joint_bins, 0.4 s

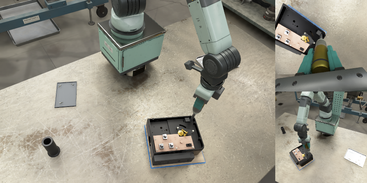R joints 10 34 11 103 2 44 -20, 477 -22 230, -2 12 -99, -31 94 12, 33. Camera 662 -489 829, -46 40 -80, 57 82 8

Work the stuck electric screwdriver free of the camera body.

128 128 128 128 128 128 128 1
